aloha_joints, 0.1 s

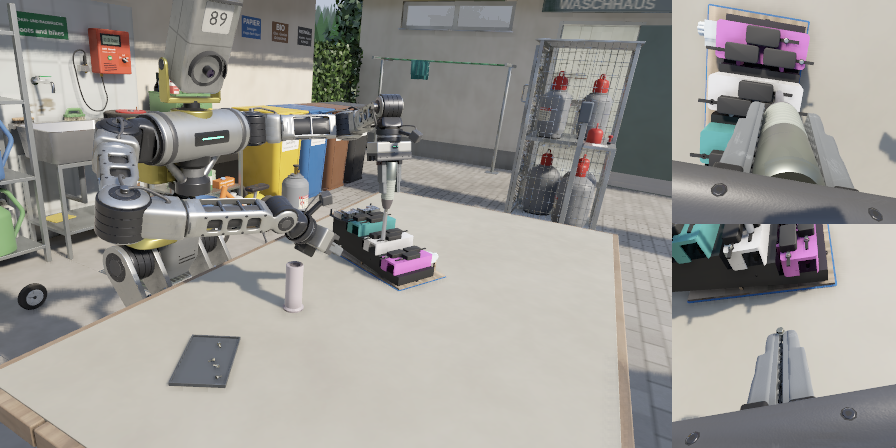R joints 73 37 -87 101 -87 31 -21, 474 28 122, 21 80 -56, 97 -26 -1, 2. L joints 94 48 -76 91 -90 97 15, 506 235 239, 16 -8 -98, -47 -88 0, 34. Torso joints 347. Base. Camera 963 -850 526, -46 83 -32, 86 51 7
[1.638, 0.838, -1.325, 1.596, -1.562, 1.690, 0.270, 0.31, 1.273, 0.649, -1.520, 1.761, -1.515, 0.548, -0.375, 0.01, 0.347, 0.000, 0.000, 0.000]

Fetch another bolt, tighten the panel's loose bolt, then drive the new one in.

[1.631, 0.840, -1.329, 1.594, -1.564, 1.685, 0.266, 0.22, 1.273, 0.648, -1.519, 1.759, -1.512, 0.549, -0.378, 0.00, 0.346, 0.000, 0.000, 0.000]
